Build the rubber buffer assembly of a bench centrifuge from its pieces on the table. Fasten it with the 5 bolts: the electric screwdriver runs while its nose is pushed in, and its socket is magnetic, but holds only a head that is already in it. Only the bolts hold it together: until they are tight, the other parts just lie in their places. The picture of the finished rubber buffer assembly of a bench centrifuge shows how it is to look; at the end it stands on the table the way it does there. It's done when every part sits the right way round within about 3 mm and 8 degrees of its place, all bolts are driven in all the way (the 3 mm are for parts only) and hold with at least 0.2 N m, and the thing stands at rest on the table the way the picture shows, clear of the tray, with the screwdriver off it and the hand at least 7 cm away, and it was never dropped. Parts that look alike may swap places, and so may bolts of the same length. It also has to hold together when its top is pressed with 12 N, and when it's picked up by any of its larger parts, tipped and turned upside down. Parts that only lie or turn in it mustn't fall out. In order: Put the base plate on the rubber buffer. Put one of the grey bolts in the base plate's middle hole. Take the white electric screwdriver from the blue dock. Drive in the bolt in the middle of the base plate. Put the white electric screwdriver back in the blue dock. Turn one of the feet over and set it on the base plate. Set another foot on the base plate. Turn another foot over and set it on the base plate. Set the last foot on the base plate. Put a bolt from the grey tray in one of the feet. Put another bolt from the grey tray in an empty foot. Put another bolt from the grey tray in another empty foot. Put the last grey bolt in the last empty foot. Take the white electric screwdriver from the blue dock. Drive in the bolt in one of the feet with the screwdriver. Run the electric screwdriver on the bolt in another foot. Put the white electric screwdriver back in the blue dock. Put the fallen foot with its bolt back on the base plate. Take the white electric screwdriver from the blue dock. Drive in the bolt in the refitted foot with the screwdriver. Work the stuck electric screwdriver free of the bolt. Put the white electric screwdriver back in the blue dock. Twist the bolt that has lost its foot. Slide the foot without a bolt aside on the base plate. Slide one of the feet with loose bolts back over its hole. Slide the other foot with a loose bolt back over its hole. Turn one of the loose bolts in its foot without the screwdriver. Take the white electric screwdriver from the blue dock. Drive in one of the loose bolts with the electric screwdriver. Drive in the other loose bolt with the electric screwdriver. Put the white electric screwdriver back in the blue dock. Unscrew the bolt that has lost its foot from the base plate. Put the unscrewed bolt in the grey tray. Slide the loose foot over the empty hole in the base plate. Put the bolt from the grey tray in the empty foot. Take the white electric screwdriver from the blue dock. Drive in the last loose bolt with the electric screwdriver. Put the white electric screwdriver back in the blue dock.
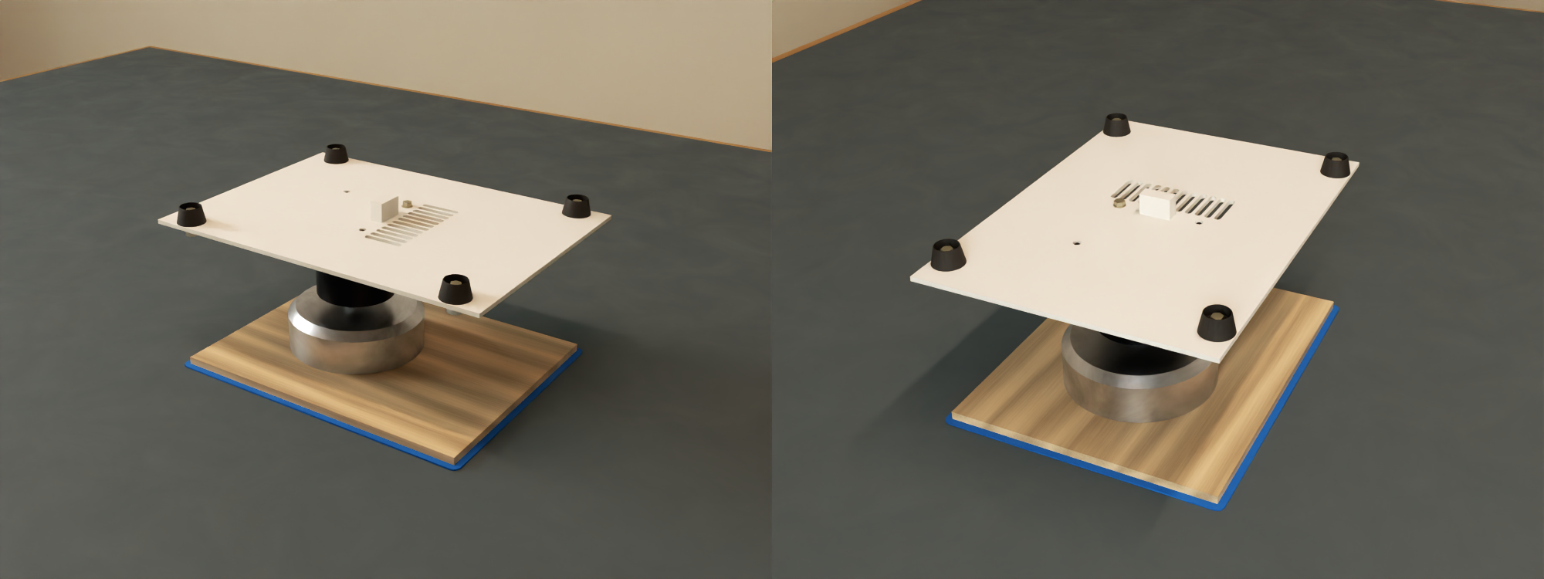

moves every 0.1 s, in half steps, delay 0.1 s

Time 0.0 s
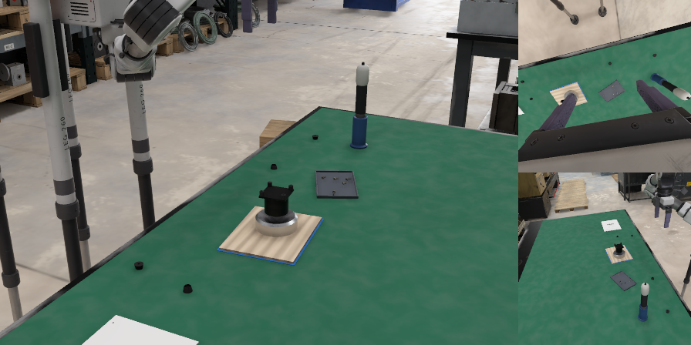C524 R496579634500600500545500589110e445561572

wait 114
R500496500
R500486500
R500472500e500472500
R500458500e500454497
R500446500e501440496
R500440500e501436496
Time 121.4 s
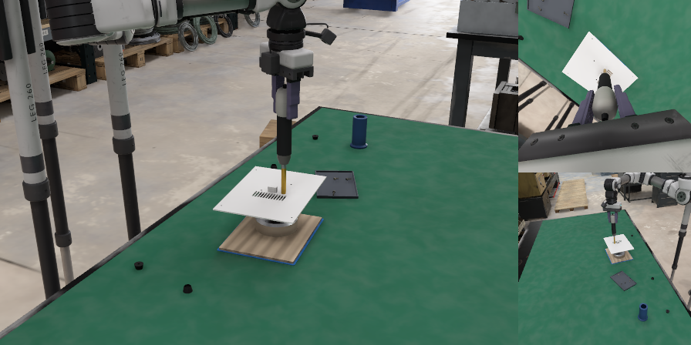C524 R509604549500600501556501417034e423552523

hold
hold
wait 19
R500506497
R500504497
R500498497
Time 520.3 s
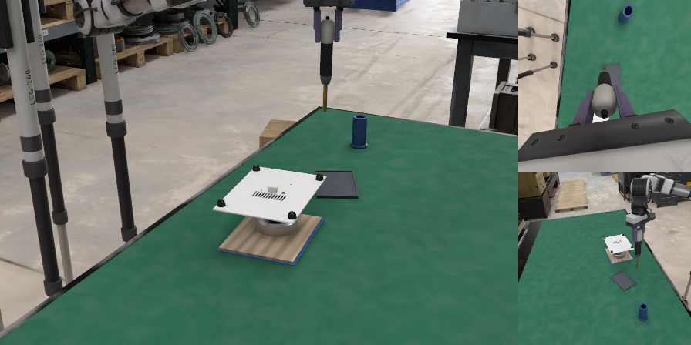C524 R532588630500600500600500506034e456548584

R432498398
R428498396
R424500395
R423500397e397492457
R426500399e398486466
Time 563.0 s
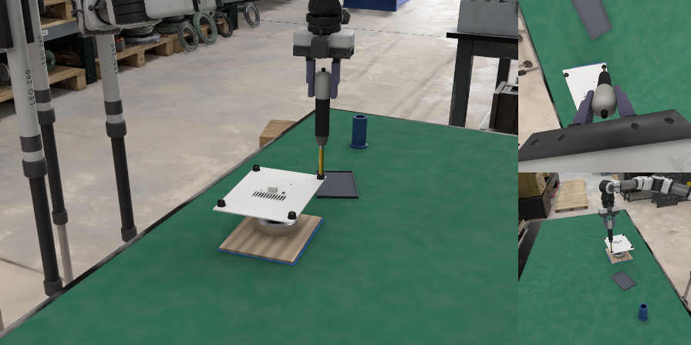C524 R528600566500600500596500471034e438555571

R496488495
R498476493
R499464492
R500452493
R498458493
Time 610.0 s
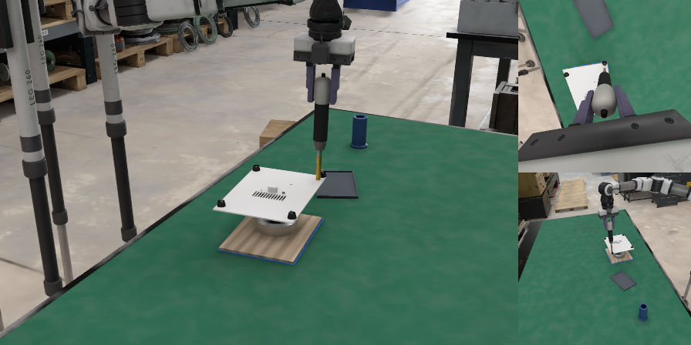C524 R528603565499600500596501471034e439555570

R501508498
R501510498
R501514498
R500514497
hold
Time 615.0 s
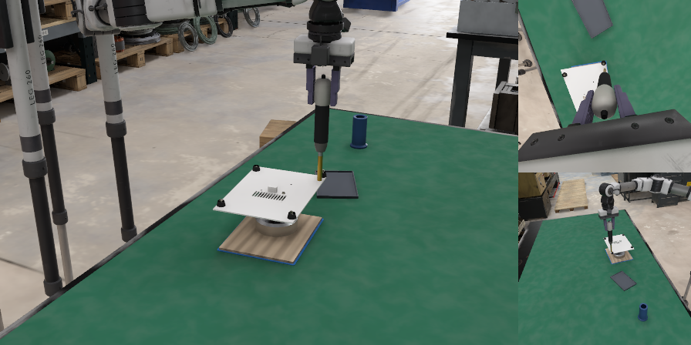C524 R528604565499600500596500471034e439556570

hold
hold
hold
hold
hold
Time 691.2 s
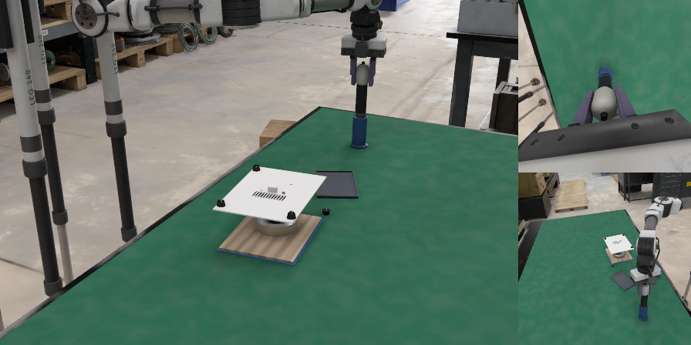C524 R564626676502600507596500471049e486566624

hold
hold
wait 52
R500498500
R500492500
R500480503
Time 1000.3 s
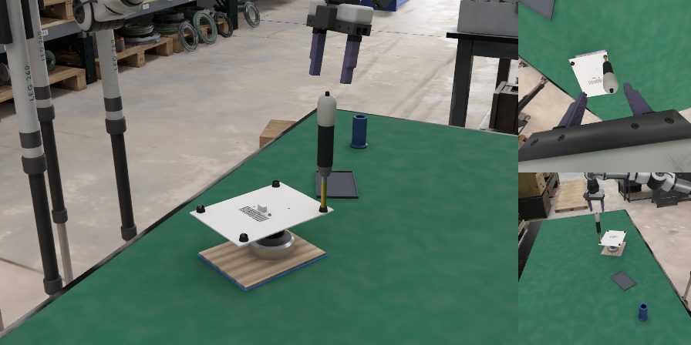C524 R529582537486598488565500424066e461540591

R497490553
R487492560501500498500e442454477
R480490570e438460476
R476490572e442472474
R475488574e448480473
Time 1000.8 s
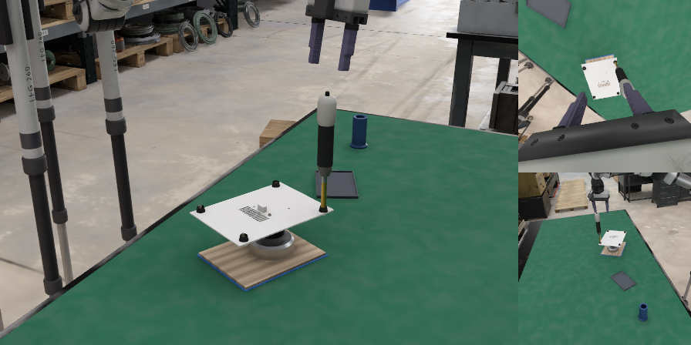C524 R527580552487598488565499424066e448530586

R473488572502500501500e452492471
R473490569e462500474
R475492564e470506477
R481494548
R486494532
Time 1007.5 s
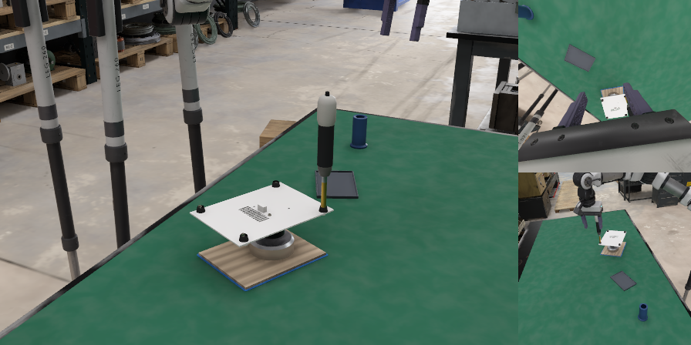C524 R573577593486598488565500424066e490528600

B519521499
B513514500
B507507500
hold
hold
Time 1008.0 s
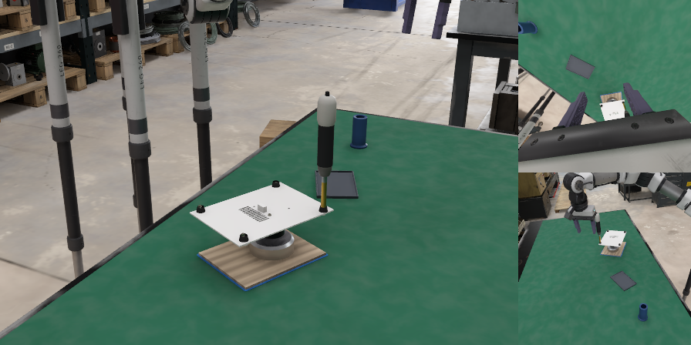C524 R581577596486598488565500424066e499528603

hold
hold
hold
hold
hold
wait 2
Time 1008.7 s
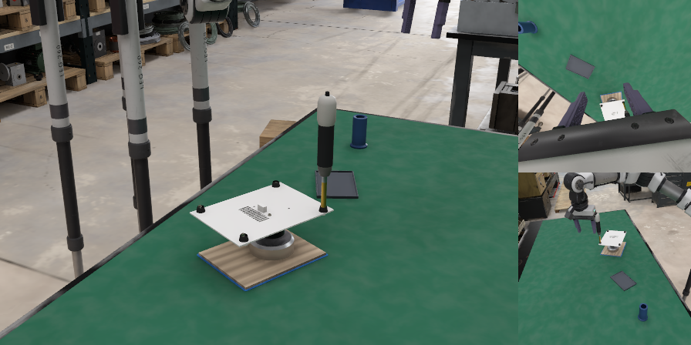C524 R581576595486598488565500424066e499528603

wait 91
R505498494501504498500
R511496486502508497500
R520496470505520494500
R530496457507530490500
R536494439509544484500
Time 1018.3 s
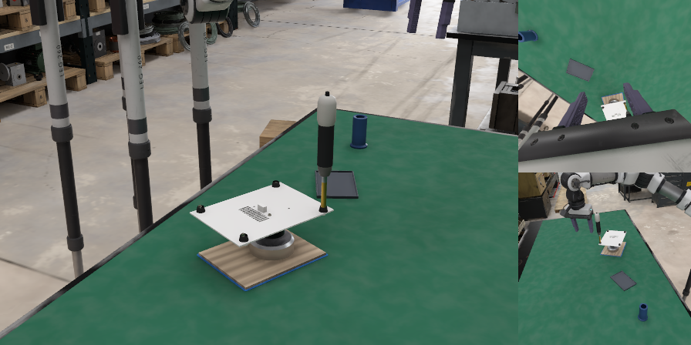C524 R584576590489599493555500417066e502530604

R537494428508554479494
R530500417506564475500
R522508414506570472500
R512514411503572470504
R502516414500572470504
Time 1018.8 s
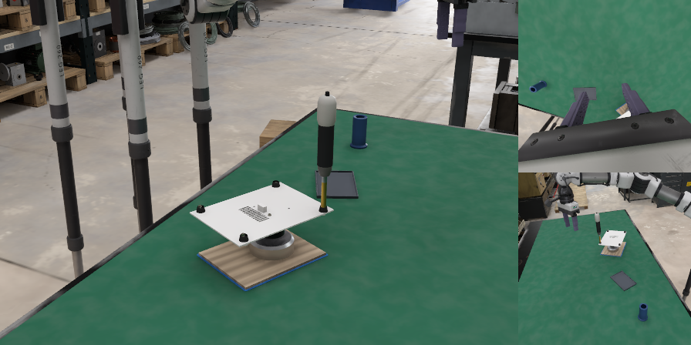C524 R591576570509600500504500400060e503536602

R490520417495570471500
R480530420492570471500e426510462
R470536420489570472500
R462542424486572472490e417514467
R455546431484572475500e422514474
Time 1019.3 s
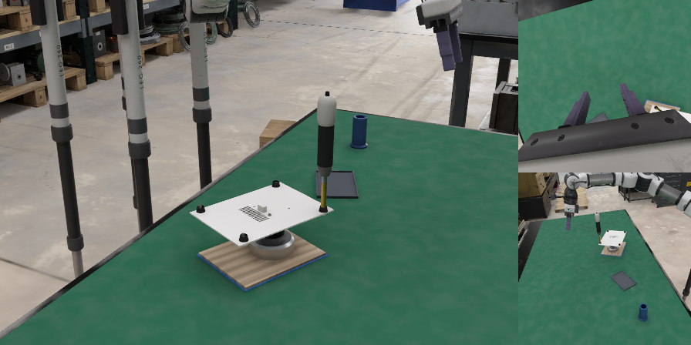C524 R586584550528594481445499416050e486538593

R452552441481570478500e432520477
R450554450477570480500
R447556457475572484495e464514488
R442554464474572488500e482516491
R441558468473572489500
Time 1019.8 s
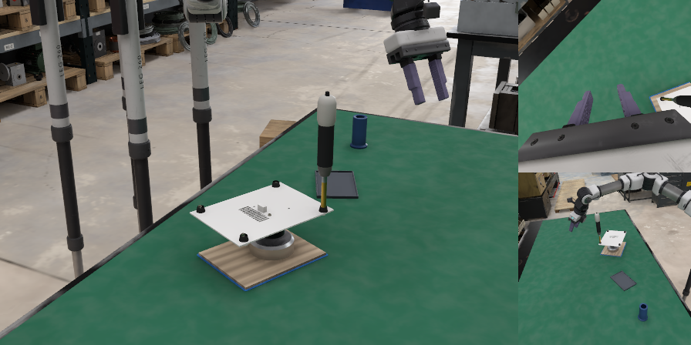C524 R573597538520583448407499463045e474542589

R439560474470572493500
R439562481470572497495
R440564487470572503500
R440566490471574505500
R441566495473574509500
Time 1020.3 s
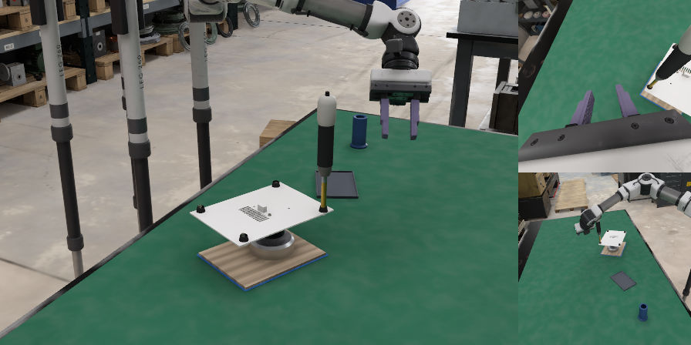C524 R558613533482566427403500524040e483547589

R440566503474572511494
R441566508476570515500
R443568512478566516500
R450562517482558517500
R456554519488548516500
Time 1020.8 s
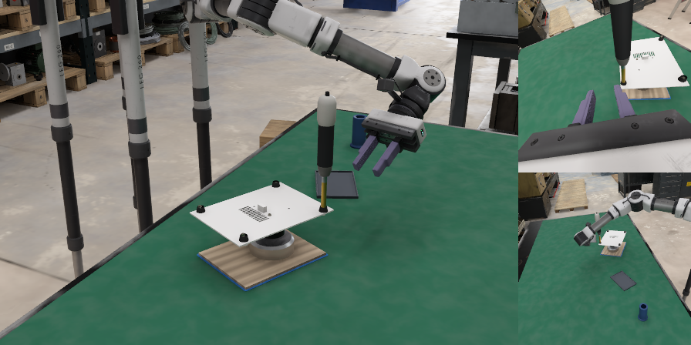C524 R543629535436547440432500573034e502566593

R465538516492534511500
R473526512495522506500
R484512505498510503500
R493506502
hold
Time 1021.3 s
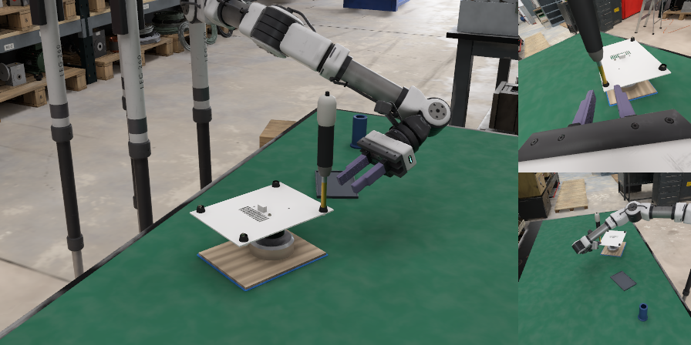C524 R538635537423541450446500584034e506574595

hold
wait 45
R495502496
R492504494
R489504492499500502500
R489504494
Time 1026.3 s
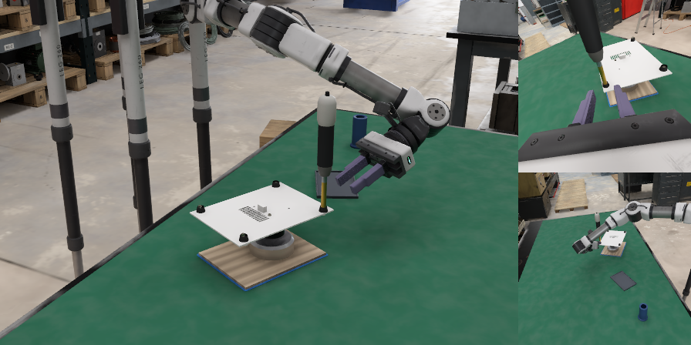C524 R537636536423541450445500584034e505574595

R489506494
R488506493
R488504493
R488504493499500502500
R489504494
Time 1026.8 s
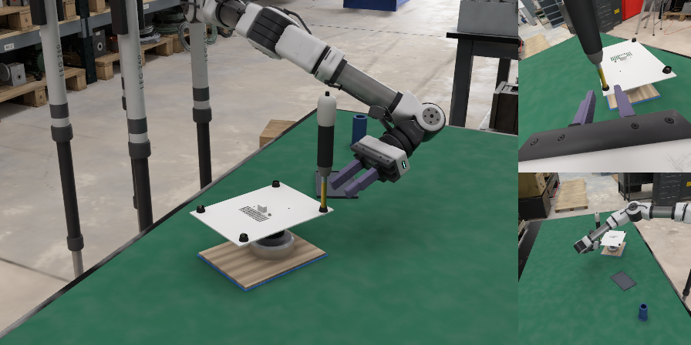C524 R534637535423540450445500584034e503574594

R491504496
R492504494
R490504493
R489504494
R489504494499500502492
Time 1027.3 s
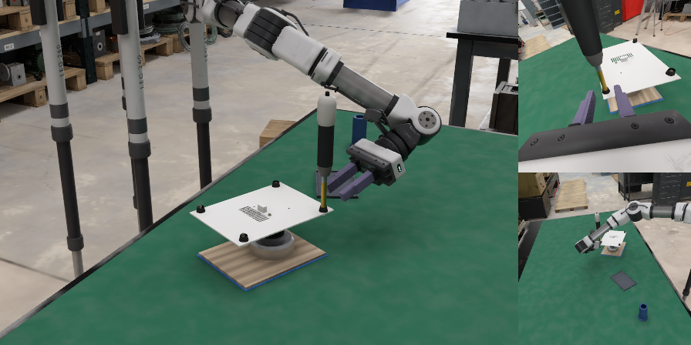C524 R531638533423539450445500584034e502575593

R489502494
R489504494
R489502494
R489504494
R490502493
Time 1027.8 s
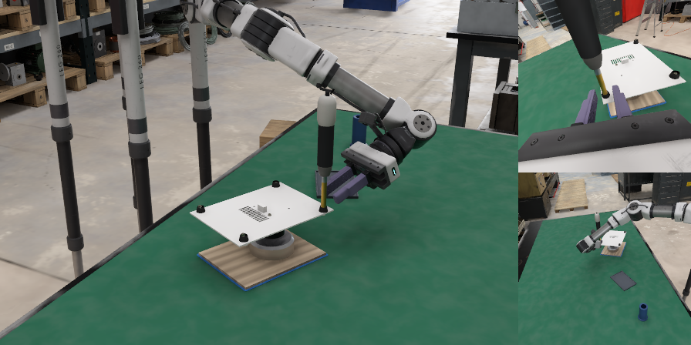C524 R529639532423539450445500584026e500575592

R490504493499500502500
R490502493
R489504494
R490502493
R490502493
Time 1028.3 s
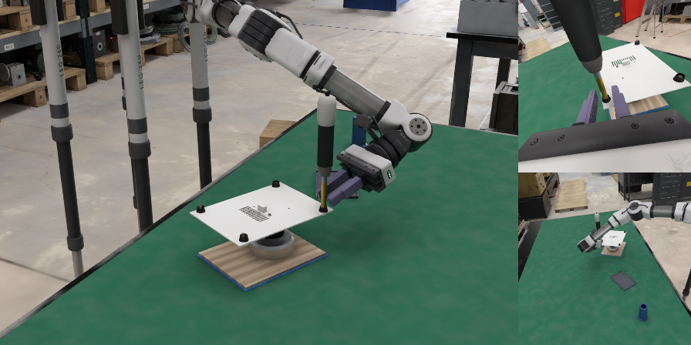C524 R526640530422538450445500584026e499575592

R490502493
R489502494
R489502494
R489502494
R489502494
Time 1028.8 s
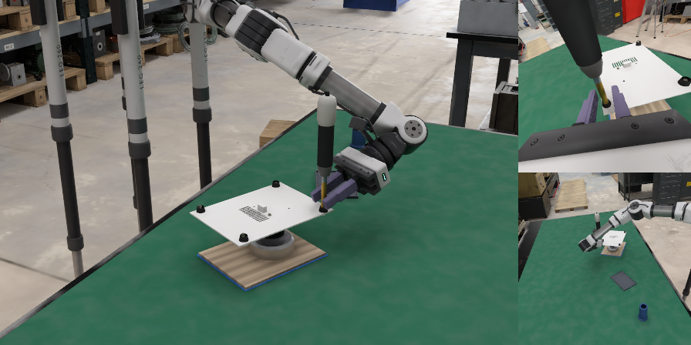C524 R524640529422538449445500584026e497575591

R489500494
R489500494
R490502493
R490504493
R492504494
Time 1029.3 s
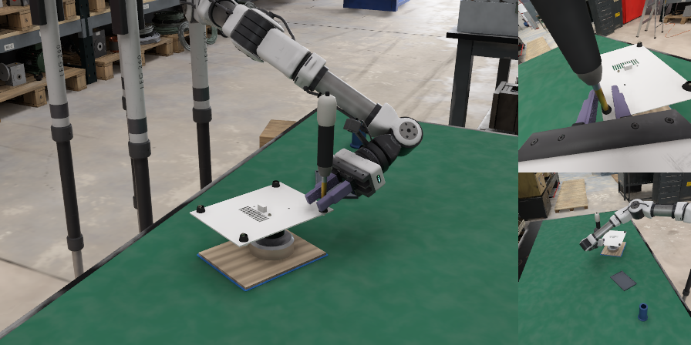C524 R521640527422538450445500584026e495575590

R491506496
R489506494
R491506496
R495504496
hold
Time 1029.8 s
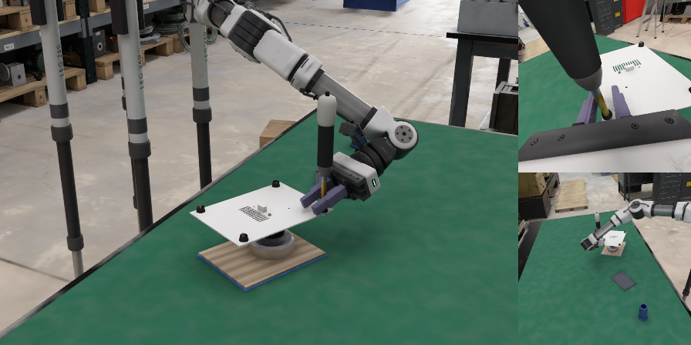C524 R519642526422538449445500584026e494575590

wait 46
R500500500500500500490
R501500496
hold
R501502498
R500504500
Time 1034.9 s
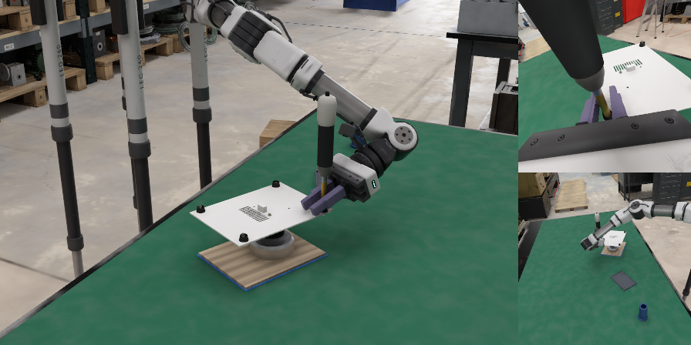C524 R519642525422538450446500584016e494576590

hold
R500502497
R501502498
R500502500
R500502500
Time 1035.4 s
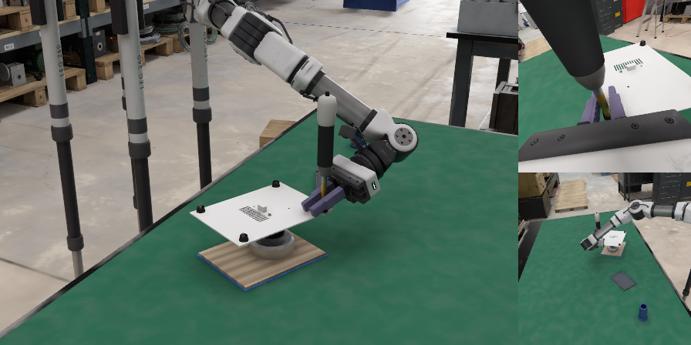C524 R519643525422538450446500584016e495576590

R500502500
hold
R500502500
R500502497
R498502499
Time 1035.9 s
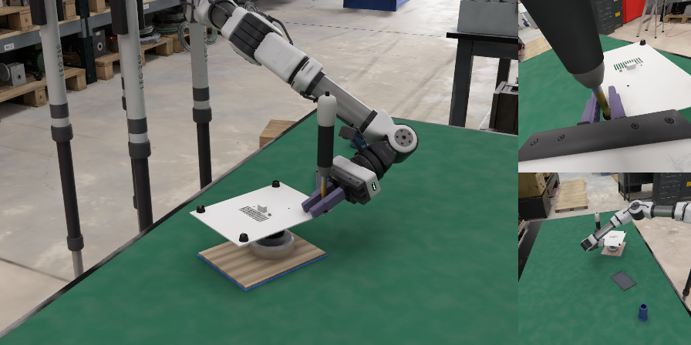C524 R519643525422538450445500584016e495577590

R498504499
R500500500
hold
hold
hold
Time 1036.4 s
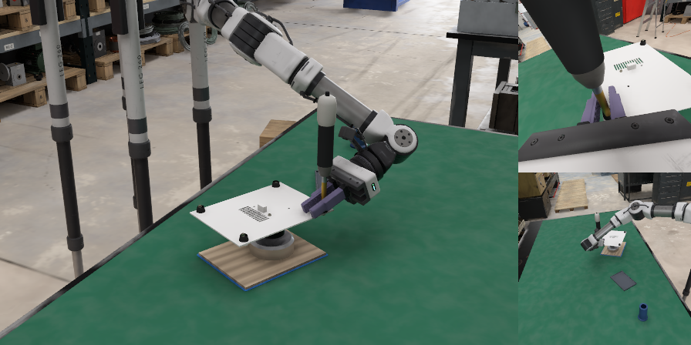C524 R519643525422538450445500584016e495577590

hold
hold
hold
hold
hold
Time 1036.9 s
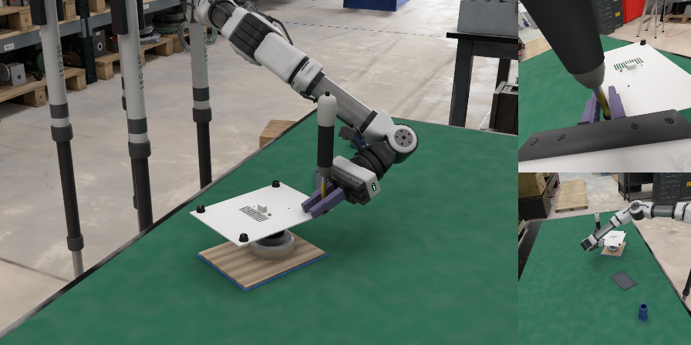C524 R519643525422538450445500584016e495577590

hold
hold
hold
hold
hold
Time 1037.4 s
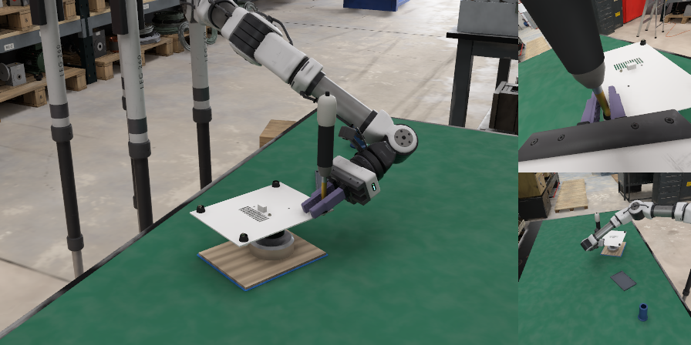C524 R519643525422538450445500584016e495576590

hold
hold
hold
hold
hold
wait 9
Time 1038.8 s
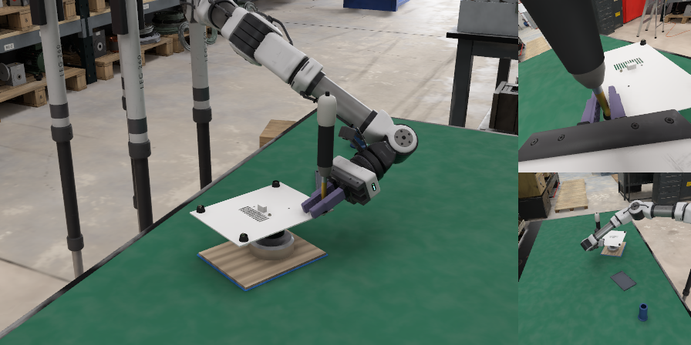C524 R519643525422538450445500584016e495576590

hold
hold
hold
hold
hold
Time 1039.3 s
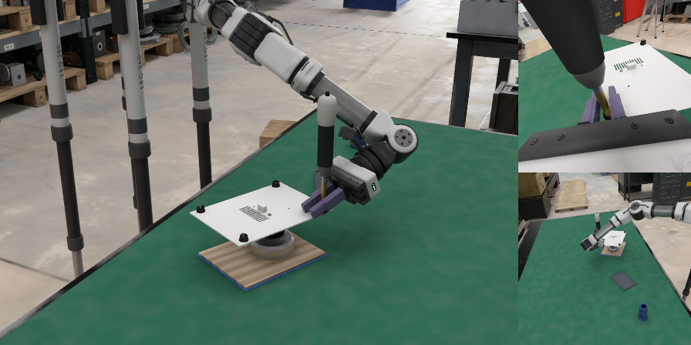C524 R519643525422538450445500584016e495576590

hold
hold
hold
hold
hold
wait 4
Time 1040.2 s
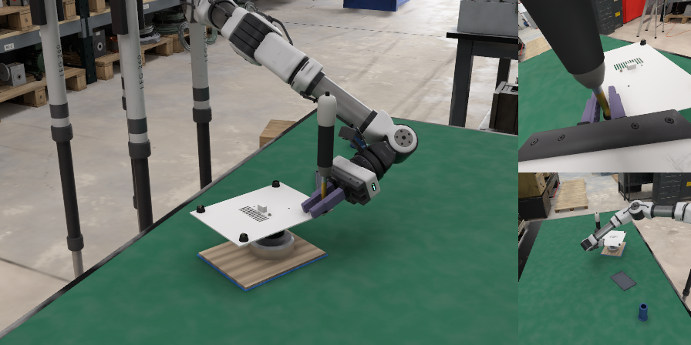C524 R519643525422538450445500584016e495576590

hold
hold
hold
hold
hold
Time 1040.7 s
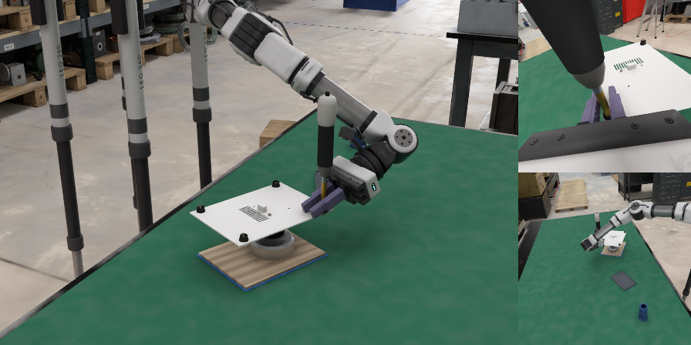C524 R519643525422538450445500584016e495576590

hold
hold
R500500500500500500484
hold
hold
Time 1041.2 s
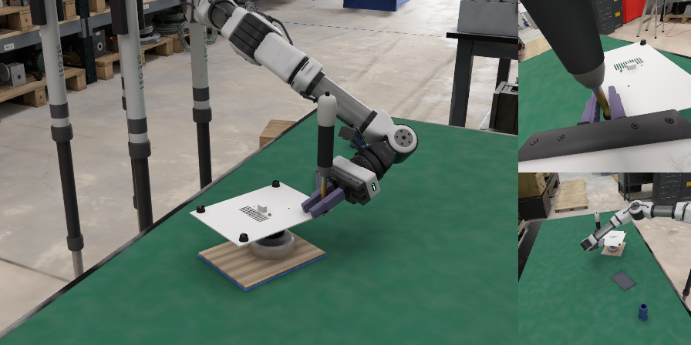C524 R519643525422538450445500584016e495576590

hold
hold
hold
hold
hold
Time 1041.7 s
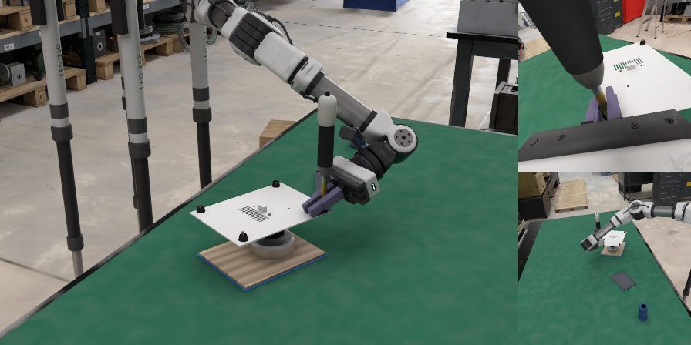C524 R519643525422538450445500584008e495576590

hold
hold
hold
hold
hold
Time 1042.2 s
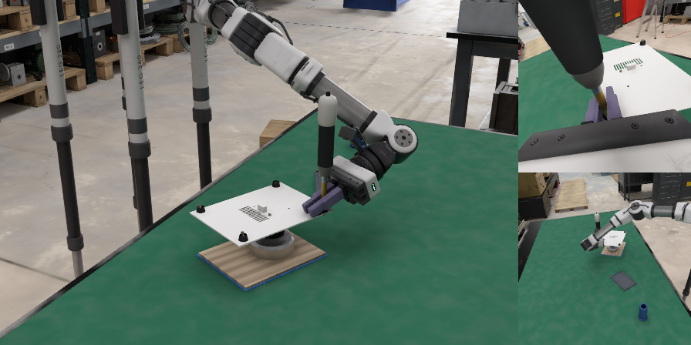C524 R519643525422538449445500584008e495577590

hold
hold
hold
hold
hold
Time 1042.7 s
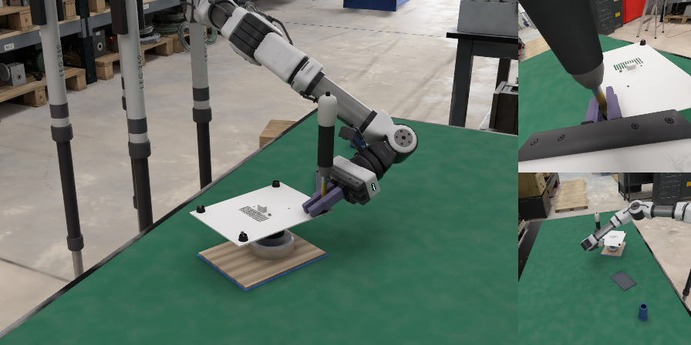C524 R519643525422538450445499584008e495576590

hold
hold
hold
hold
hold
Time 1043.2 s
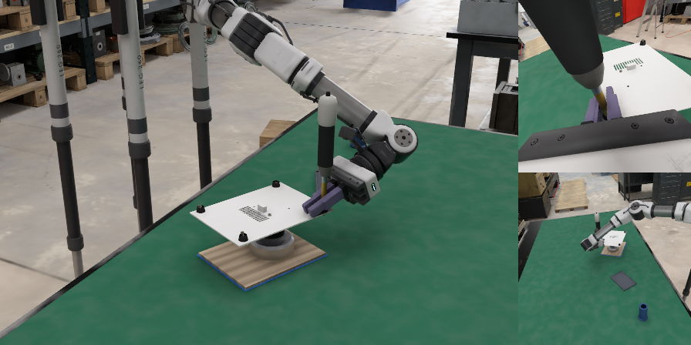C524 R519643525422538450445499584008e495576590

hold
hold
hold
hold
hold
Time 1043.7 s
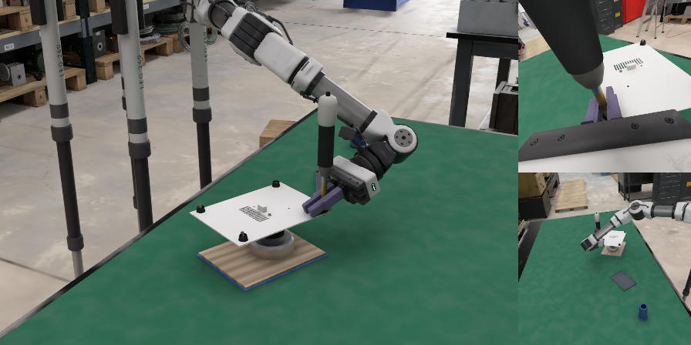C524 R519643525422538450445499584008e495577590

hold
hold
hold
hold
hold
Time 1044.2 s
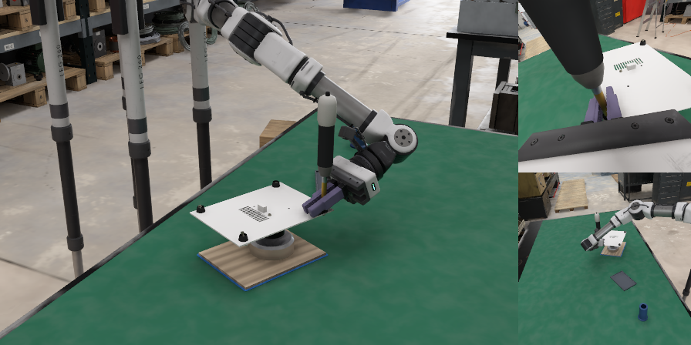C524 R519643525422538450445499584008e495576590

hold
hold
hold
hold
hold
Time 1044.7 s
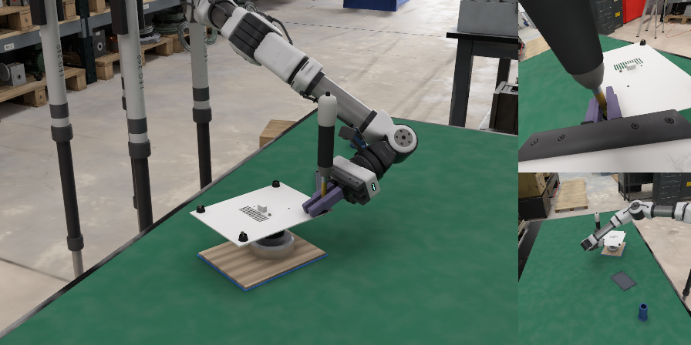C524 R519643525422538450445499584008e495576590

hold
hold
hold
hold
hold
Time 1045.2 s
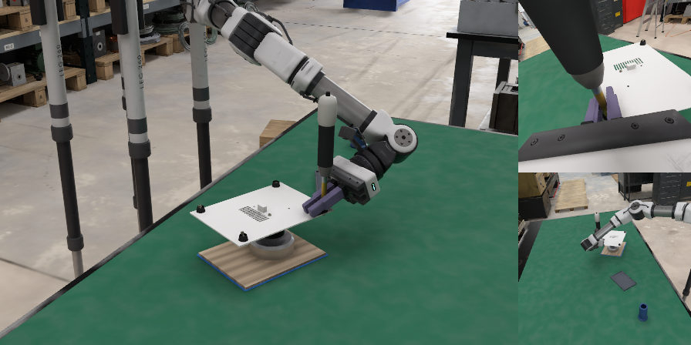C524 R519643525422538450445499584008e495576590

hold
hold
hold
hold
hold
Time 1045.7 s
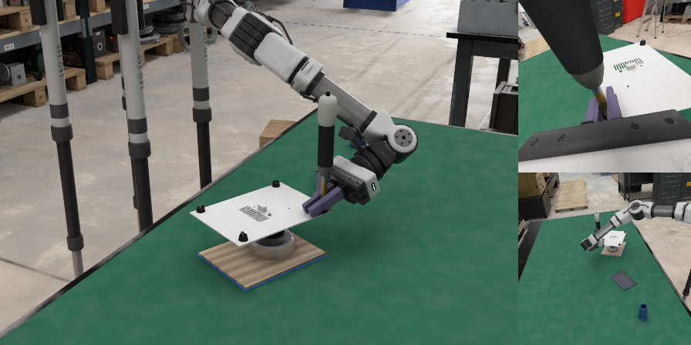C524 R519643525422538450445499584008e495576590

hold
hold
hold
hold
hold
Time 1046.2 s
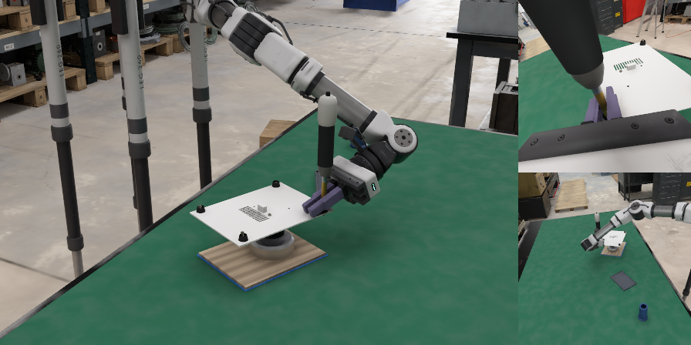C524 R519643525422538450445499584008e495576590

hold
hold
hold
hold
hold
